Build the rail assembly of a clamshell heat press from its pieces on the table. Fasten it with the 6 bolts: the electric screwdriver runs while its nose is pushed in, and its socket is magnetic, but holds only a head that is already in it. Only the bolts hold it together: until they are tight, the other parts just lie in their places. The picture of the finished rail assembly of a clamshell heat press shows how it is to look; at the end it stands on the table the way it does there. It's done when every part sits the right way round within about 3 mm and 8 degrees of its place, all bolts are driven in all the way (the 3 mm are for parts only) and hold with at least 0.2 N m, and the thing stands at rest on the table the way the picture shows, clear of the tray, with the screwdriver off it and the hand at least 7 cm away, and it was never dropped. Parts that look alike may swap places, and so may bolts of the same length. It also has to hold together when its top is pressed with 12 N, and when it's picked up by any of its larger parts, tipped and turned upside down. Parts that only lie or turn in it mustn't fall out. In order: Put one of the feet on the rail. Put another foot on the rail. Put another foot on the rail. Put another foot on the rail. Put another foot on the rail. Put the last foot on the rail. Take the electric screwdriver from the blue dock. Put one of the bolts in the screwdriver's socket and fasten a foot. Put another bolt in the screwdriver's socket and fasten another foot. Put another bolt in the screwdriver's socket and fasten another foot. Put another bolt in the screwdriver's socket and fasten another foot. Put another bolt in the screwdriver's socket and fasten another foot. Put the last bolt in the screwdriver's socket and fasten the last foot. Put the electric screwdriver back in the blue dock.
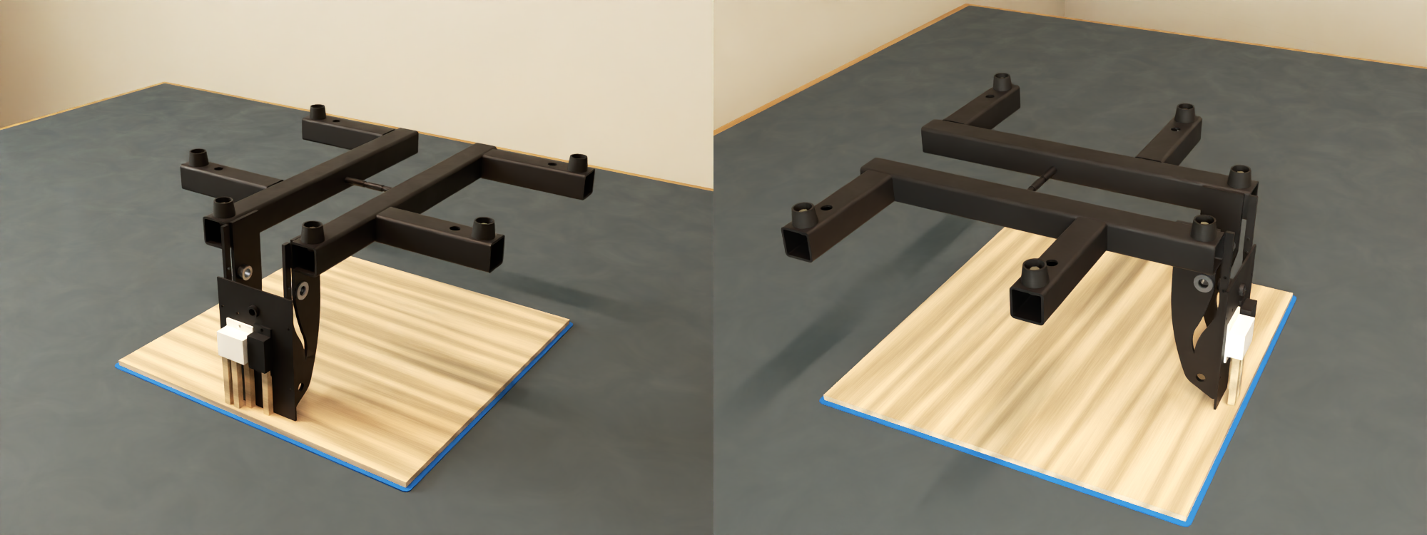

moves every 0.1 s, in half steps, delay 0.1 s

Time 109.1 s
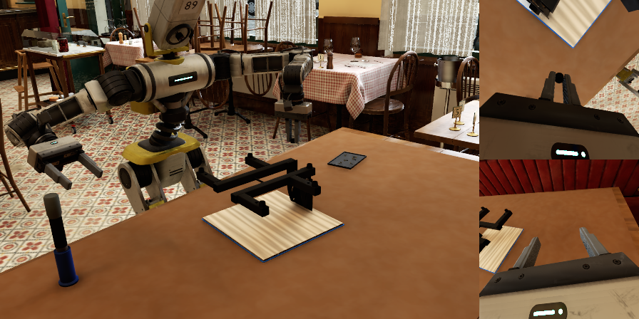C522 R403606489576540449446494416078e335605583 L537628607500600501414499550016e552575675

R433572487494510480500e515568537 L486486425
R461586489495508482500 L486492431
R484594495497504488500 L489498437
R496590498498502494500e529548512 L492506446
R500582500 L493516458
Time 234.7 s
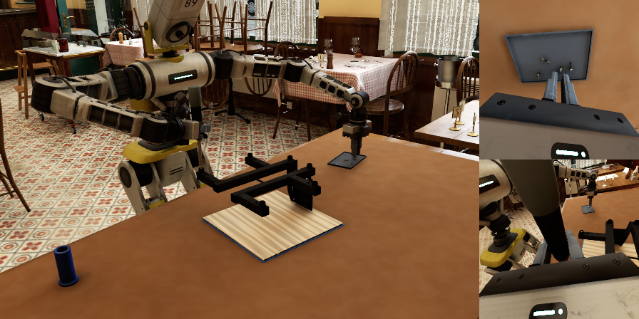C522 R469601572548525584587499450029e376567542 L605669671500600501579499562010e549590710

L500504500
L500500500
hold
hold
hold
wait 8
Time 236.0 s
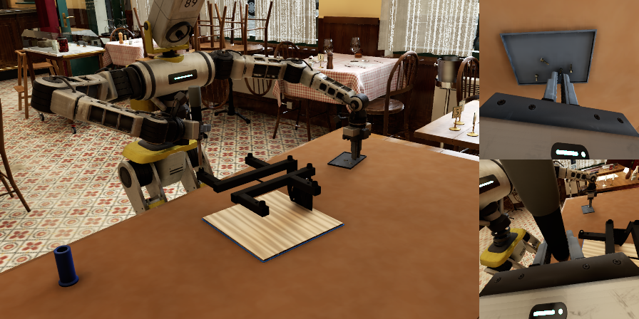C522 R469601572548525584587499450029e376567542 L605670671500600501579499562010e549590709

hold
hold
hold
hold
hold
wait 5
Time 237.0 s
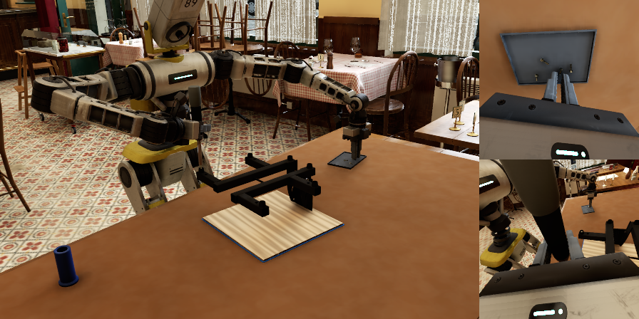C522 R469601572548525584587499450029e376567542 L605670671500600501579499562010e549590709

hold
hold
hold
hold
hold
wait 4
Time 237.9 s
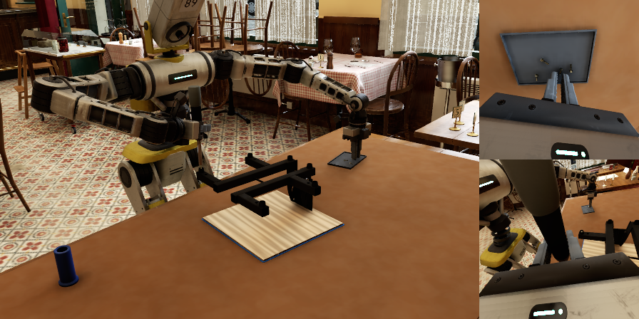C522 R469601572548525584587499450029e376567542 L605670671500600501579499562010e549590709

hold
hold
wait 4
R500500500 L500502500500496500500
R500502500500500502500 L502510500498490500500
R502504500 L502514500498490500500
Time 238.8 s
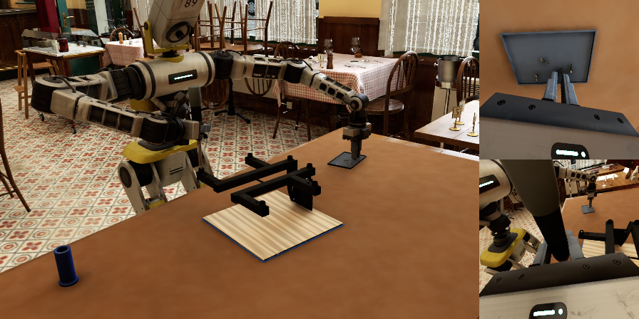C522 R469602572548525584587500450029e376567542 L605670671500600501577500563010e549591709

R502504500 L502512500500494500500
R500504500 L500508500
hold
R500502500
L500502502500500500491
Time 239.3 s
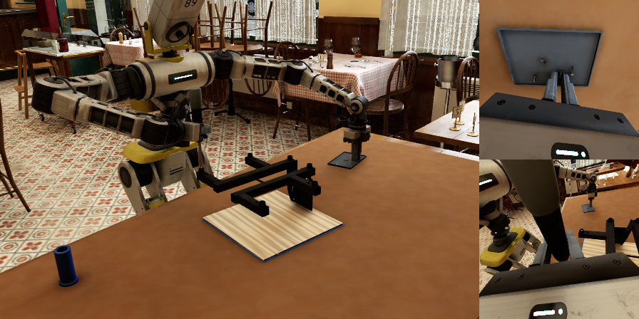C522 R470603572548526584587500450029e376567542 L605672671500600500575500566009e549592708

hold
hold
hold
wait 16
R500500500
R500502500
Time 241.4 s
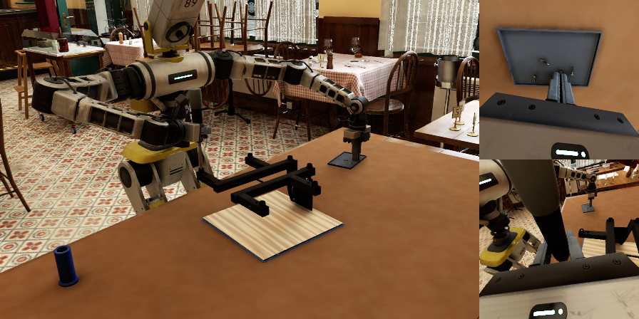C522 R470603572548526584587500450029e376567542 L605672671500600500575500566002e549592708

R500504500
R500504500
hold
R500502502
R500502502
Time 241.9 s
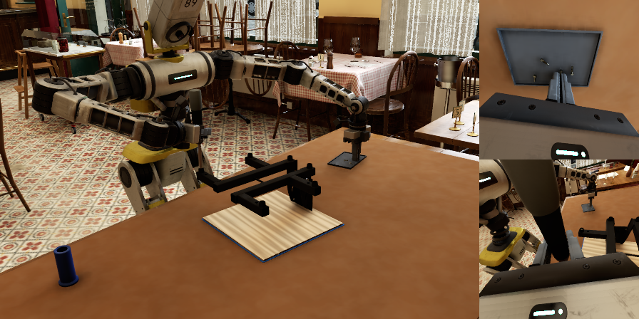C522 R470604572548526584587500450029e376568541 L605672671500600500575500566002e549592708

R500502500
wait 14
R502502500
hold
R504502500
R504500498
R504500498500500498500
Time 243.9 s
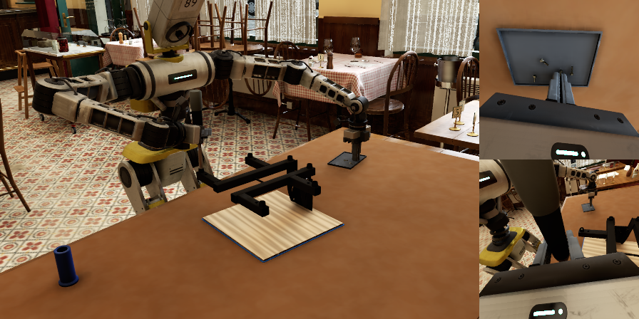C522 R470605572548526584587501450029e377568541 L605672671500600500575500566002e549592708

R500500500
R498500502
hold
hold
hold
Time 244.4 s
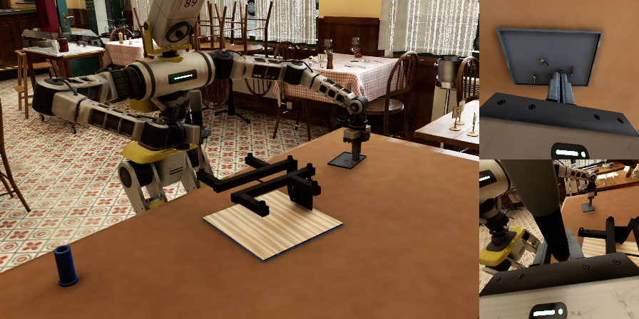C522 R470605572548526584587500450029e376568541 L605672671500600500575500566002e549592708

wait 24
L500498500500502500500
R500504500 L498484500500508502500
R500506500 L498472496498516504500
R500510500 L495472492498526506500
R500510500 L491478491498532506500
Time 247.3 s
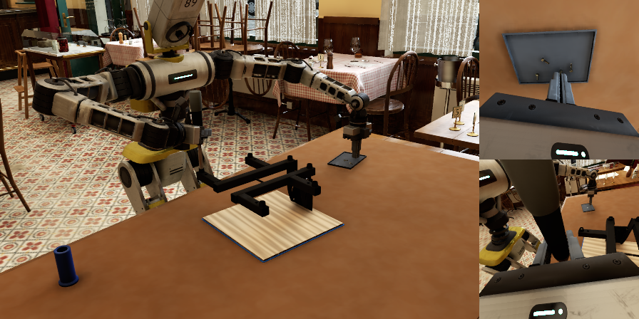C522 R470605572548525584587500450029e377568541 L604668670497600500582502557002e549590709

R500508500 L489480487498536506500
R500508500 L487480485497536508500
Re500510498 L487482483497536508500
L487484483496536506500
L485486483494536506500
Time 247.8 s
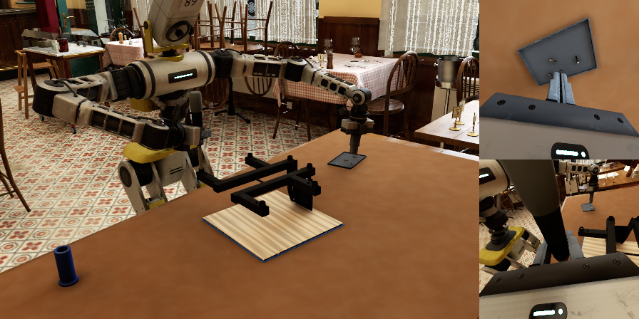C522 R470605572548525584587500450029e376569541 L601663666491600499596509525002e550588708

R500508500 L483486483495536508500
L484484481495536508500
L484486481494534506500
L484488481492534507500
L482488481492536507500
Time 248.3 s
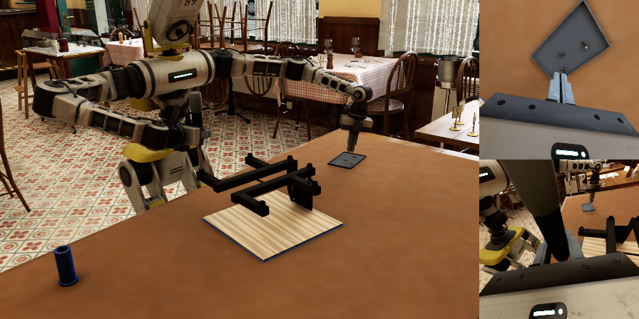C522 R470606572548525584587500450029e376569541 L596659662483599497598517491002e550588706

R500508500 L483488483492536507500
L484488481492534507500
R500508500 L484488481491534507500
L484488481491534507500
L482488481491534507500
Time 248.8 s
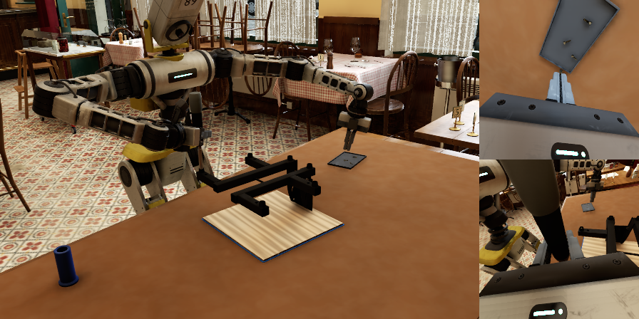C522 R470606572548525584587500450029e376569541 L591655657476597496588521457002e551588704

R500508500 L482490481490534505500
L482490481488536505500
R500508500 L482488481489536507500
L482488481489534507500
R500508500 L484490481489534507500
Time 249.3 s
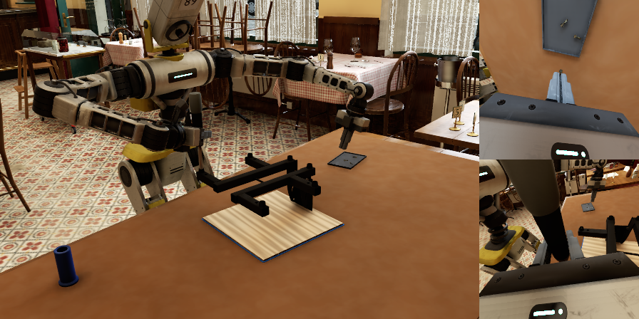C522 R470606572548525584587500450029e376569541 L587652652469595496567519428002e551588702

L482490479486534505500
R500508500 L482490479486532505500
L482490481486532505500
R500508500 L482490481487534507500
L482490481487534507500
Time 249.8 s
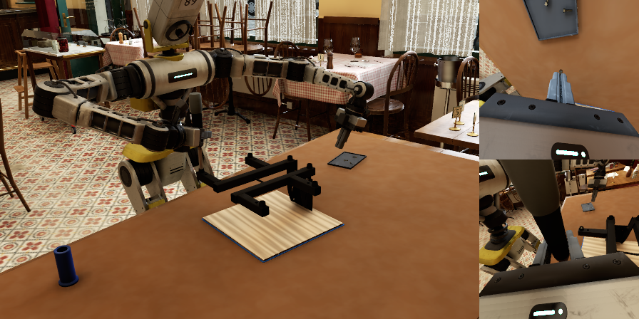C522 R470606572548525584587500450029e376569541 L582649646462592495539511409002e552588699

R500508500 L482490479484532505500
L482490481484532505500
R500508500 L482492481484532505500
L482492479482532505500
R500508500 L482492479482532505500
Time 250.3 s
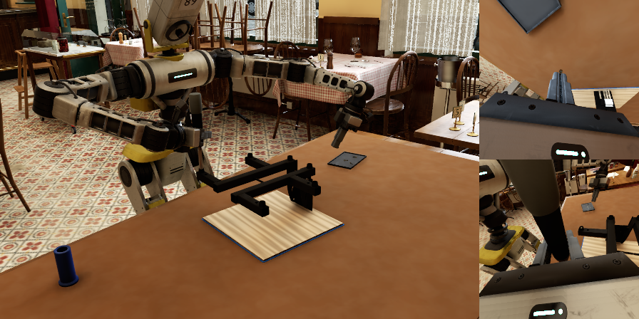C522 R470606572548525584587500450029e376570541 L577646641455589493509497400002e552589696

L482490481482532505500
L482490481482532505500
R500508500 L482492479482530505500
L482492479482530505500
R500508500 L482492481480530504500
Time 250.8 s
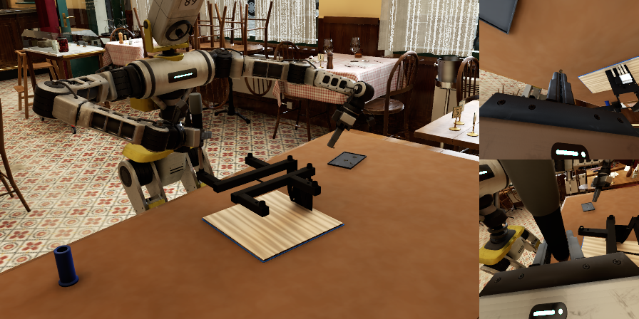C522 R470607572547525584587500451029e377570541 L571644635448585493477478405002e552590693

R500506500 L482492479478530504500
R500500500 L482490479480530506500
R500496500 L484490481480530506500
R500498500 L484490481478530504500
L482492481478530504500
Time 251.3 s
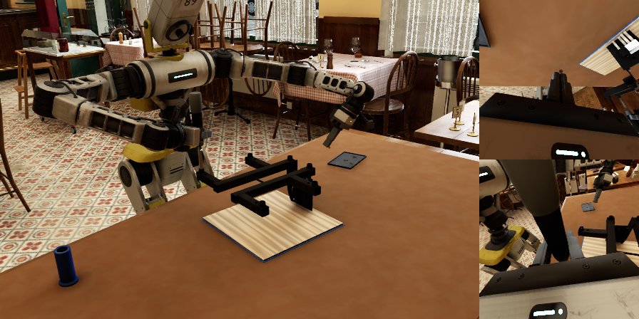C522 R470606572548525584587500450029e376569541 L567641630443582492455460420002e552591689

L482492481478528506500
L482492479478528506500
L482490479476528504500
L482490481476528504500
L482492481476528504500
